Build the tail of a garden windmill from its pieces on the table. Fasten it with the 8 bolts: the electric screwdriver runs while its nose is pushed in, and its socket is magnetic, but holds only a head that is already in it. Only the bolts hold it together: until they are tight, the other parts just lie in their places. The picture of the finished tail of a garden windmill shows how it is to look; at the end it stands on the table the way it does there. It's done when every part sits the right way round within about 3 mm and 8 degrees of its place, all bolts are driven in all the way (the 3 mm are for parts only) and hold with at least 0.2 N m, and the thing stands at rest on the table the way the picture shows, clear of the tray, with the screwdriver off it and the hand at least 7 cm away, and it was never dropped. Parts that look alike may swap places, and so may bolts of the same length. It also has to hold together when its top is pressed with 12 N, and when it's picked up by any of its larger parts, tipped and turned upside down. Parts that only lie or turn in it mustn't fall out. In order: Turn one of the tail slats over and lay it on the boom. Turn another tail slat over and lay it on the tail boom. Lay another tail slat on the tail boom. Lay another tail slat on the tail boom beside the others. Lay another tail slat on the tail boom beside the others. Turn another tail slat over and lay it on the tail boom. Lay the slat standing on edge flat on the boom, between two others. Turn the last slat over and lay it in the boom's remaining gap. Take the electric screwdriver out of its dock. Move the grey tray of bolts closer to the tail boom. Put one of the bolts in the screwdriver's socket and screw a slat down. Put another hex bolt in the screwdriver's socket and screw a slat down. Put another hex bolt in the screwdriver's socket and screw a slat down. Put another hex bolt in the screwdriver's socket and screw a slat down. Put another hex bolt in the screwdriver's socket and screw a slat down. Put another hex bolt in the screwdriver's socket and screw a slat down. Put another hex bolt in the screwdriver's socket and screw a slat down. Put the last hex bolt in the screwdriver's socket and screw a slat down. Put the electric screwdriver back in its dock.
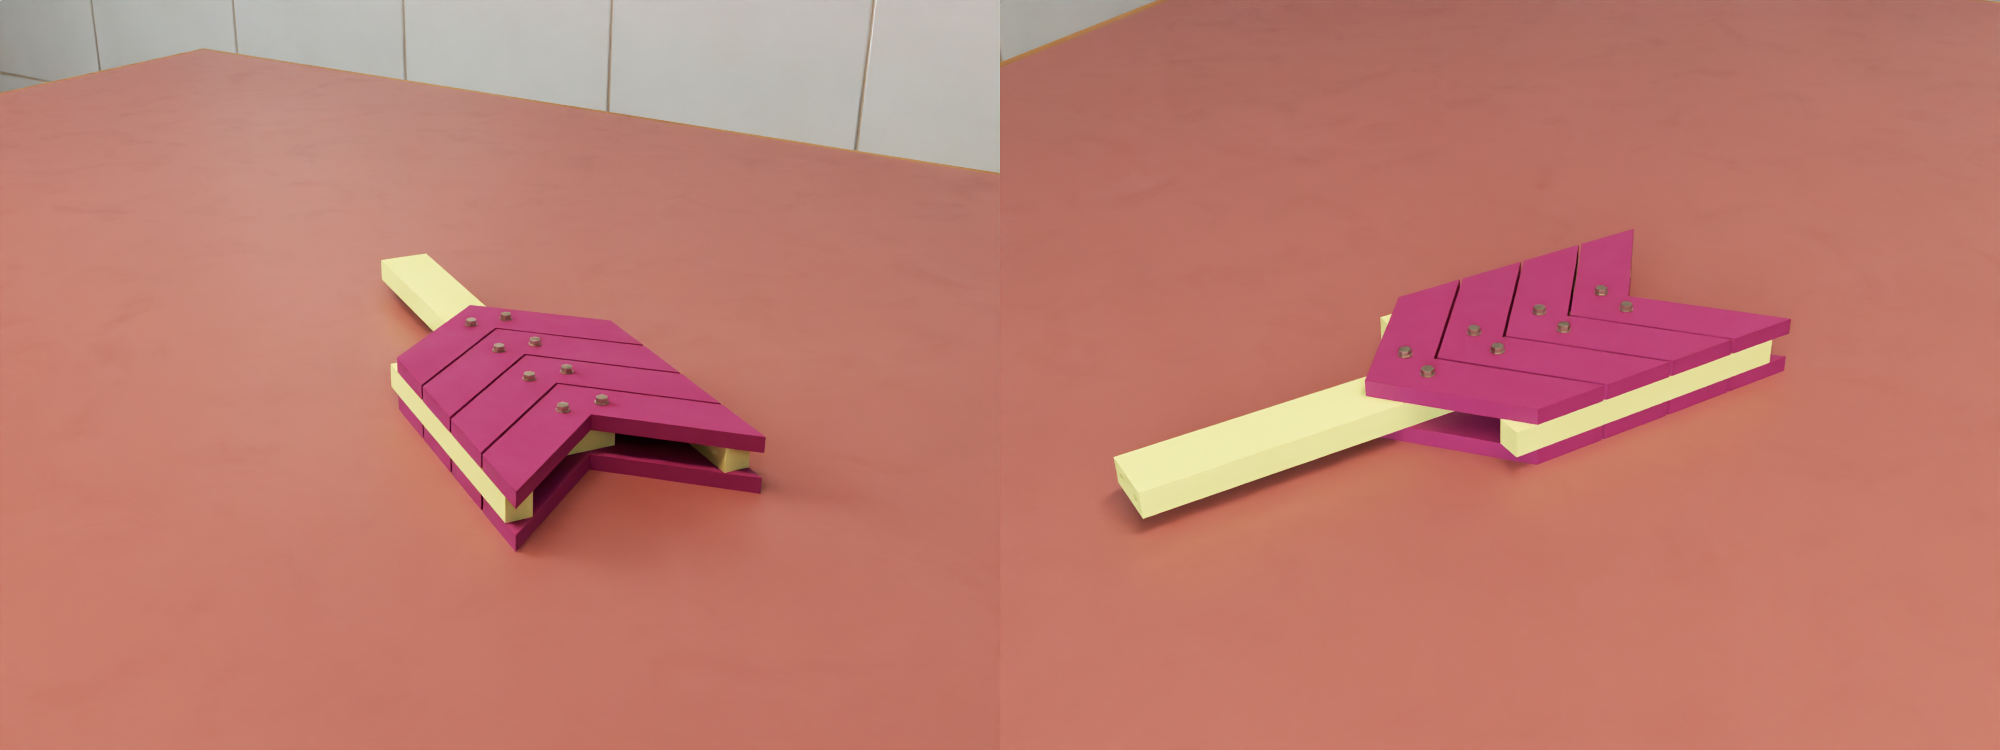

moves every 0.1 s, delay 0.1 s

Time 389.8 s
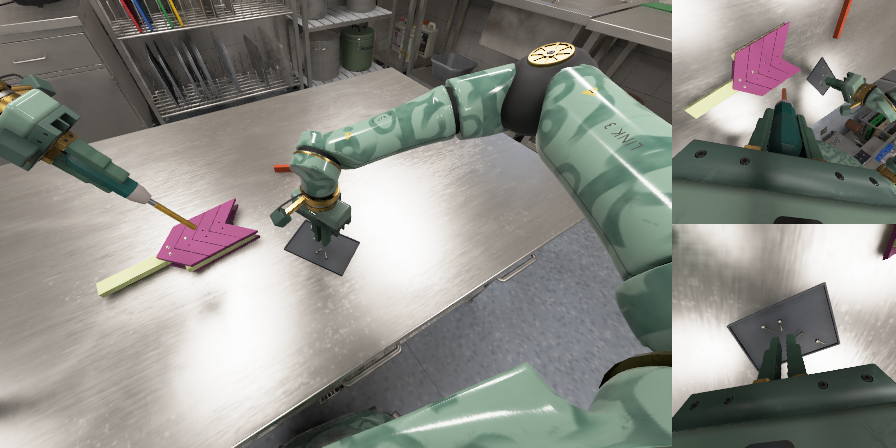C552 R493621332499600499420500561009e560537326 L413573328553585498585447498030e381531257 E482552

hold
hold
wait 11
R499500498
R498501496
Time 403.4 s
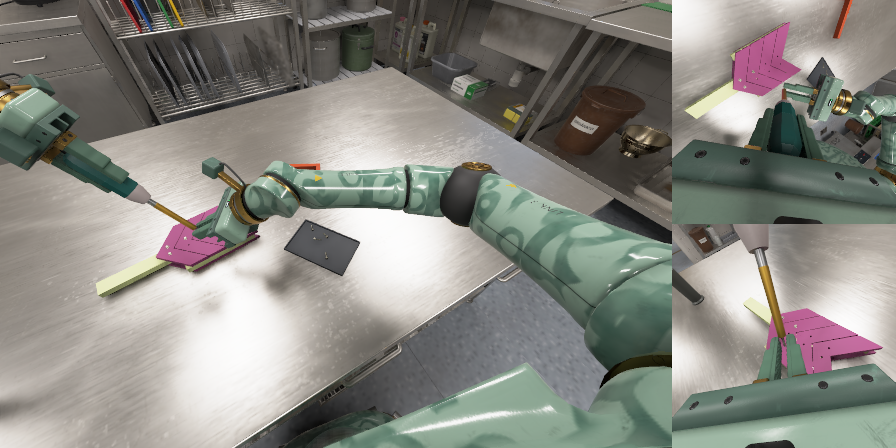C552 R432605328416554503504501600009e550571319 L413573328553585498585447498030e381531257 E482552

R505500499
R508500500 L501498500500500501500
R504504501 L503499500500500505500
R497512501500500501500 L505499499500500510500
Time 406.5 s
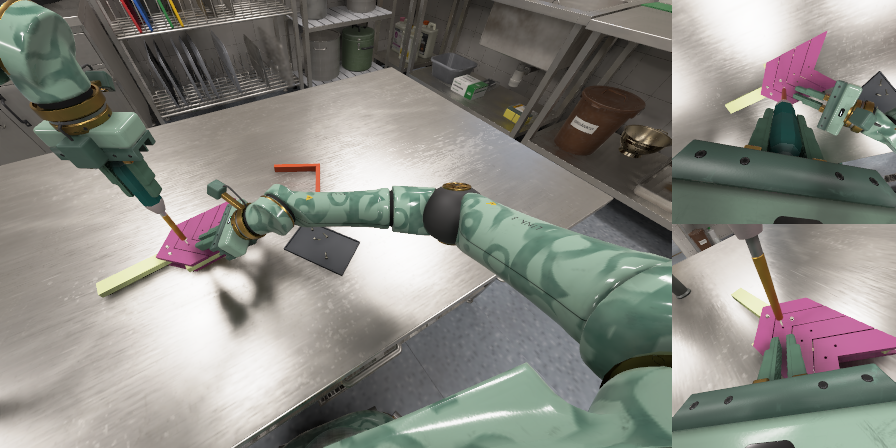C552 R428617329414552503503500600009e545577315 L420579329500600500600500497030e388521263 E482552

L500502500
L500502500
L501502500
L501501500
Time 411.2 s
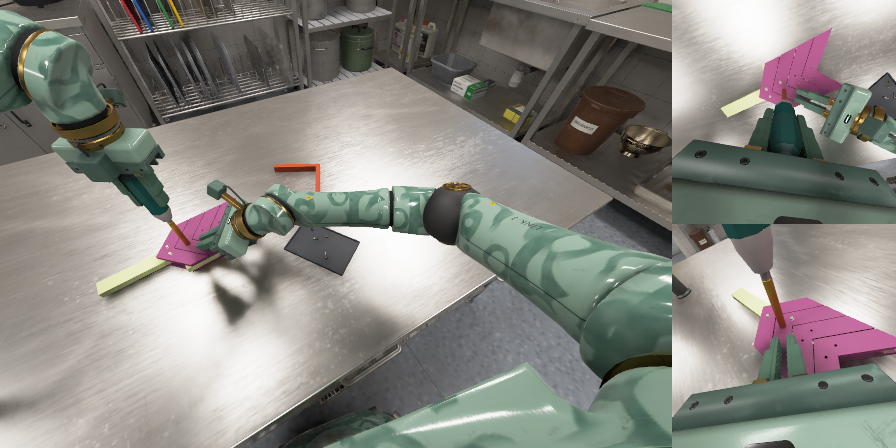C551 R428617329415552503503500600009e545577315 L420585329500600500600500497030e388525264 E482552

hold
hold
hold
L500505501
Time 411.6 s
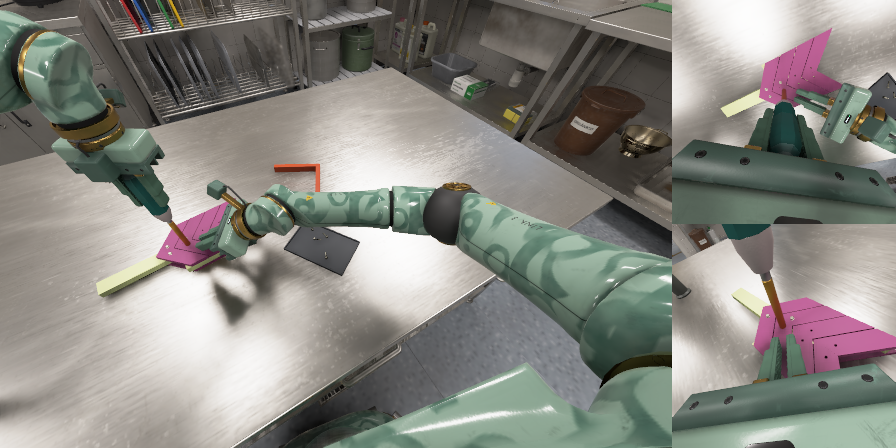C551 R428617329415552503503500600009e545577315 L420585329500600500600500497030e388525264 E482552

hold
hold
hold
hold
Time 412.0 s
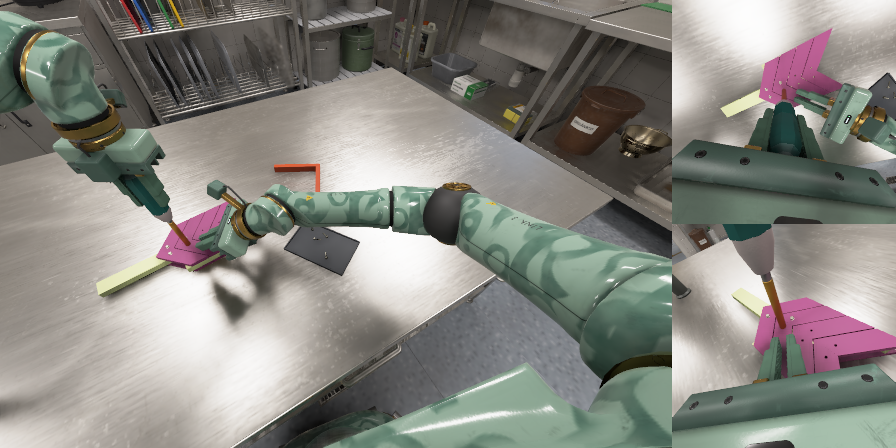C551 R428617329415552503503500600009e545577315 L420585329500600500600500497030e388525265 E482552

L500505500
hold
hold
hold
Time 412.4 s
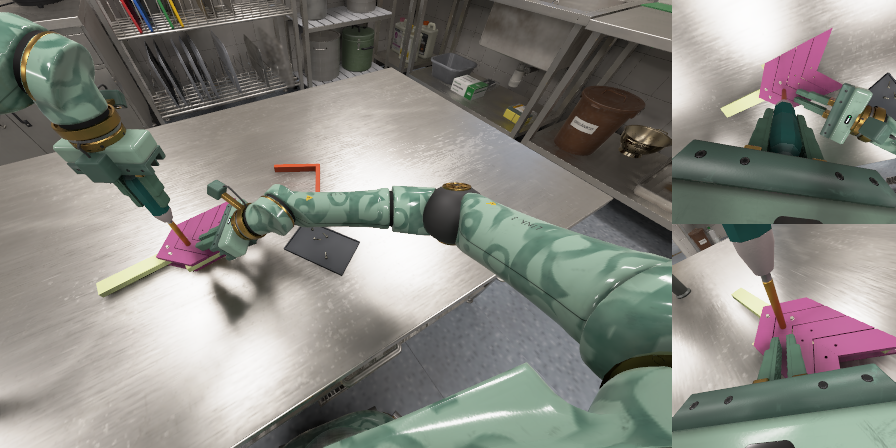C551 R428617329415552503503500600009e545577315 L420586329500600500600500497030e388525265 E482552

hold
hold
hold
L500505500
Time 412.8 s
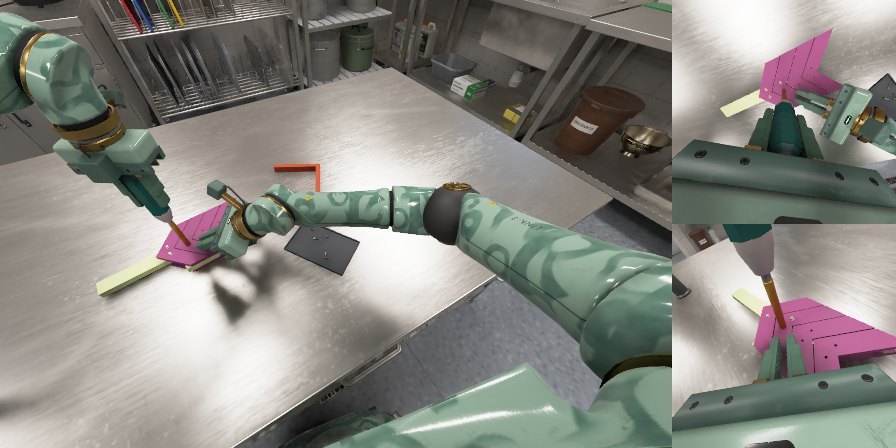C551 R428617329415552503503500600009e545577315 L420586329500600500600500499030e388525264 E482552

hold
hold
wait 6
L500504500
L500502500
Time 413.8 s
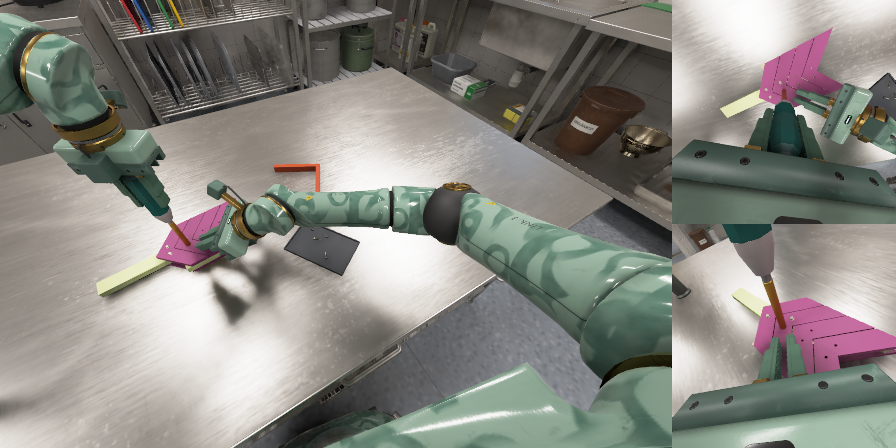C551 R428617329415552503503500600009e545577315 L420586329500600500600500497030e388525264 E482552

L500499500
L499496500
L499492500
R501503500 L500487500
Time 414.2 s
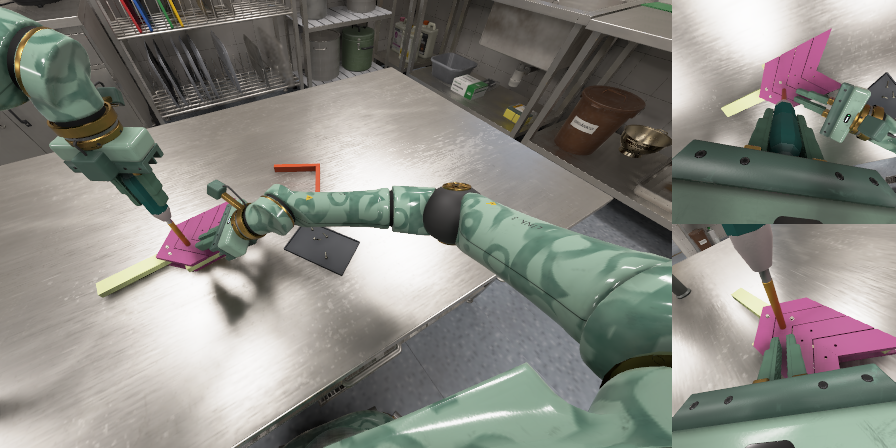C552 R428617329414552503503500600009e545577315 L420584329500600500600500497030e388524264 E482552

R503501499 L501481501500500499500
R505498499 L500482501500500497500
R510492500 L500484503500500492500
R516485500 L500486504500500488500
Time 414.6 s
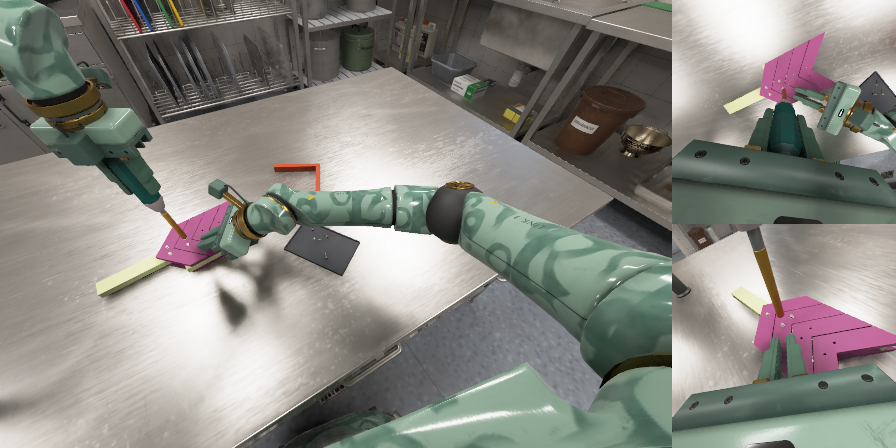C552 R429616328415553503504500600009e546577315 L420577329504600500600496497030e388521263 E482552

R525481499501499499500 L500491504499500485500
R532481498504497496500 L500495505499500483500
R535486499508493492500e528473513 L500497507500500482500
R537492499513488488500 L500497507500500482500
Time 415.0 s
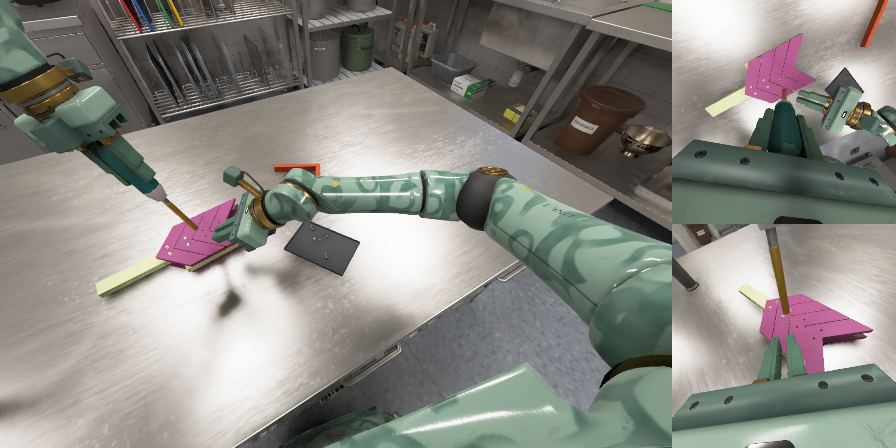C552 R441609328417556503501495600009e557573318 L420574332528596499596472497030e387524262 E482552

R540497499519482482500 L500497506500500483500
R540500500522477478500 L500497504500500486500
R537502500521474477500 L499497502500500491500
R534503499519473477500 L500498501500500495500
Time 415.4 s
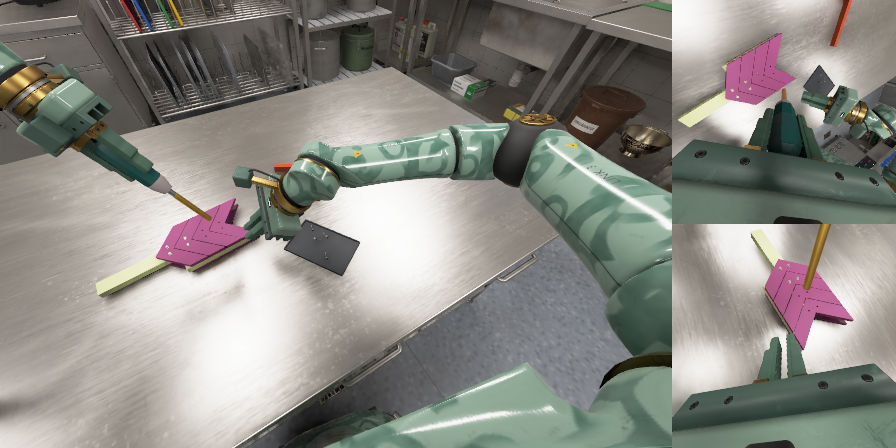C552 R458608328435576501468471590009e565556324 L420573334550587498587450498030e386530263 E482552

R534503500518470477500
R535504501516466477500
R534506501514464477500
R532507501512463478500
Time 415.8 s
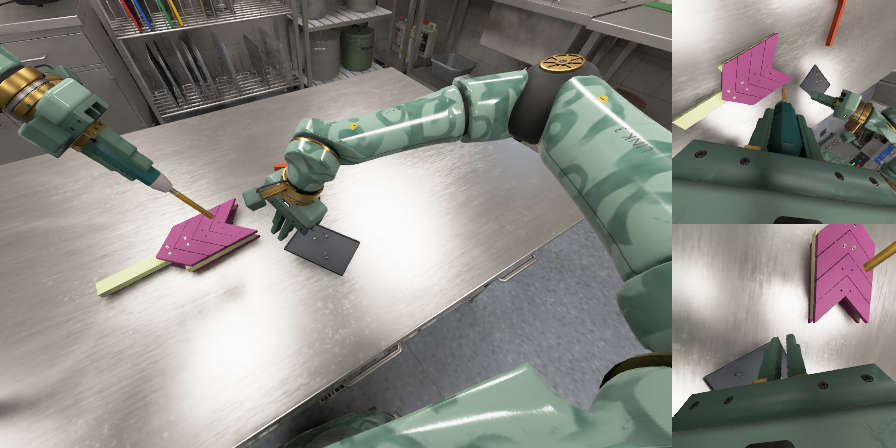C552 R473610329463593500422470555009e563540326 L420573335552585498585448498030e387531264 E482552

R530508501509463480500
R528510500506465482500
R527511500503470485500
R525512500502476489500
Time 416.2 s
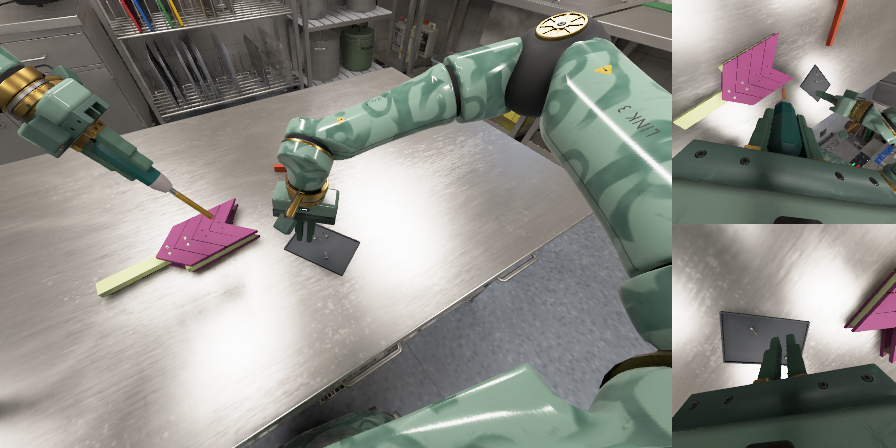C552 R485614329490600499401490504009e557531326 L420573335552585498585448498030e387531264 E482552

R521513499501485493500
R516512500500494496500
R510509500500498498500
R506505500
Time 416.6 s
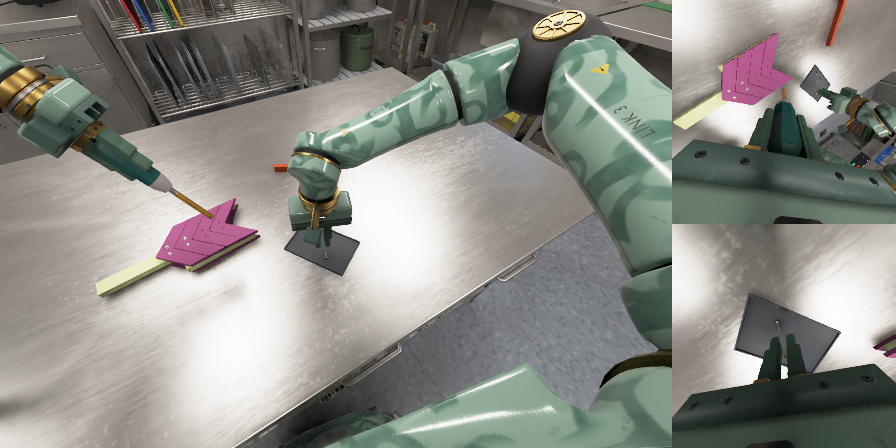C552 R493619329500600499401500485009e557530326 L420573335552585498585448498030e387531263 E482552

R503502499
hold
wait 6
R500500499
R501502498
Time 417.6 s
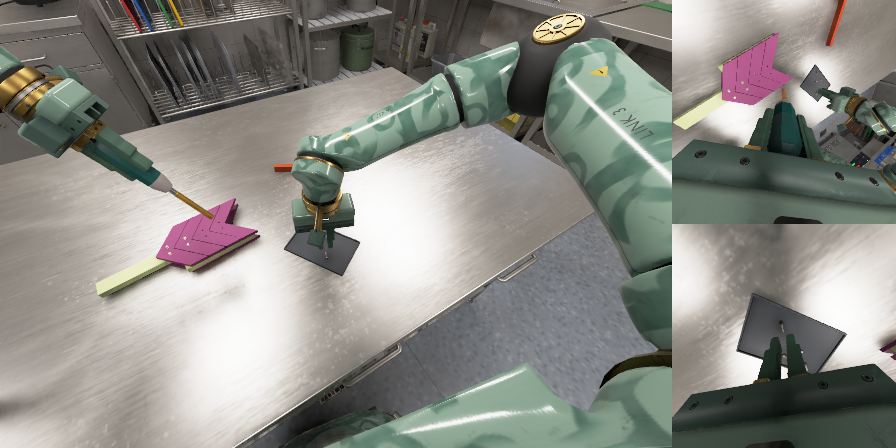C552 R494620329500600499401500485009e558531326 L420573335552585498585448498030e387531263 E482552

R501504497
R501507495
R501509494
R500508496
